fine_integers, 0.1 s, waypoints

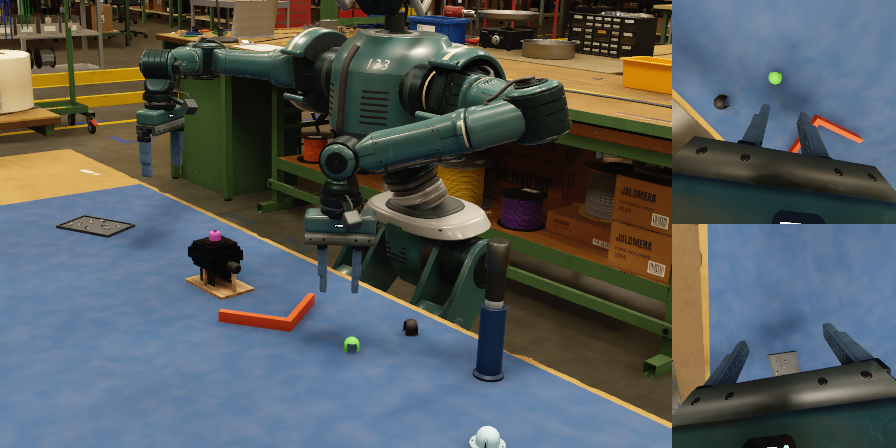R 374 -321 939, 0 0 -100, 87 49 0, 104. L 381 276 862, 0 0 -100, 75 -66 0, 40. Base. Camera 1232 1306 1377, -60 -74 -30, -78 63 2
37409,-32112,93855,-15872,-27090,28,10373,38058,27614,86158,28578,13014,-56,3955,0,0,0

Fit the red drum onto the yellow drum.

37384,-32084,93956,-15814,-27028,14,10373,37821,31145,82758,28705,12747,-29,3955,74,77,0
